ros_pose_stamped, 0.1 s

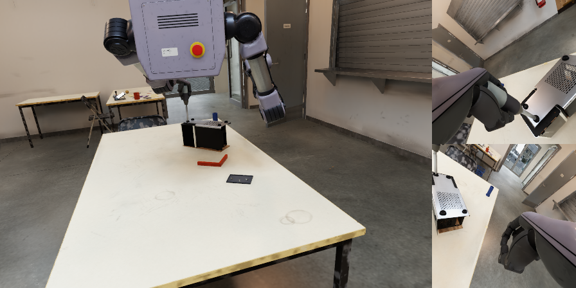R 479 -331 315, 0 0 -100, 100 0 0, 0, tips 16 41 108, 21 51 109, 5 44 69, -12 41 61, -27 39 55. L 707 79 319, 10 3 -99, -70 72 -5, 21, tips 15 -22 123, 22 -62 125, 5 -54 124, -12 -43 55, -28 -40 50. Base. Camera -1011 -87 591, 94 0 -33, -3 -100 -7
right_pose: {position: {x: 0.4788, y: -0.3310, z: 0.3147}, orientation: {x: 0.707, y: 0.707, z: 0.003, w: 0.000}}
right_gripper: {position: 0.0000}
right_thumb: {thumb_x: 0.0160, thumb_y: 0.0414, thumb_z: 0.1079}
right_index: {index_x: 0.0212, index_y: 0.0505, index_z: 0.1087}
right_middle: {middle_x: 0.0050, middle_y: 0.0437, middle_z: 0.0688}
right_ring: {ring_x: -0.0115, ring_y: 0.0414, ring_z: 0.0608}
right_little: {little_x: -0.0273, little_y: 0.0386, little_z: 0.0553}
left_pose: {position: {x: 0.7066, y: 0.0790, z: 0.3186}, orientation: {x: -0.377, y: 0.925, z: -0.004, w: 0.051}}
left_gripper: {position: 0.0212}
left_thumb: {thumb_x: 0.0150, thumb_y: -0.0217, thumb_z: 0.1235}
left_index: {index_x: 0.0218, index_y: -0.0619, index_z: 0.1252}
left_middle: {middle_x: 0.0050, middle_y: -0.0539, middle_z: 0.1242}
left_ring: {ring_x: -0.0118, ring_y: -0.0434, ring_z: 0.0554}
left_little: {little_x: -0.0277, little_y: -0.0400, little_z: 0.0505}
base: {forward: 0.0000, left: 0.0000, turn_left: 0.000}

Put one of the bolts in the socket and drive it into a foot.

right_pose: {position: {x: 0.4792, y: -0.3310, z: 0.3148}, orientation: {x: 0.707, y: 0.707, z: 0.004, w: -0.001}}
right_thumb: {thumb_x: 0.0166, thumb_y: 0.0422, thumb_z: 0.1078}
right_index: {index_x: 0.0213, index_y: 0.0495, index_z: 0.1076}
right_middle: {middle_x: 0.0050, middle_y: 0.0437, middle_z: 0.0683}
right_ring: {ring_x: -0.0116, ring_y: 0.0414, ring_z: 0.0606}
right_little: {little_x: -0.0274, little_y: 0.0385, little_z: 0.0549}
left_pose: {position: {x: 0.7079, y: 0.0792, z: 0.3176}, orientation: {x: -0.377, y: 0.925, z: -0.007, w: 0.048}}
left_gripper: {position: 0.0065}
left_thumb: {thumb_x: 0.0208, thumb_y: -0.0590, thumb_z: 0.1090}
left_index: {index_x: 0.0197, index_y: -0.0332, index_z: 0.1103}
left_middle: {middle_x: 0.0050, middle_y: -0.0492, middle_z: 0.1212}
left_ring: {ring_x: -0.0116, ring_y: -0.0435, ring_z: 0.0554}
left_little: {little_x: -0.0273, little_y: -0.0392, little_z: 0.0512}
